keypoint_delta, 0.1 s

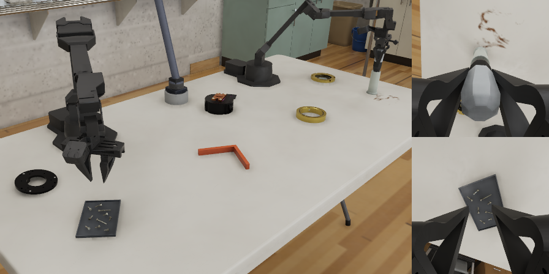R -266 603 952, 0 100 -1, 98 0 -19, 34. L 767 550 1867, -1 100 1, -51 0 -86, 33. Camera 703, 1 45 89, 100 -2 0

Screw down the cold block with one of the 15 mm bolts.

R497508503509499514490499488 L500500500502500504498500496
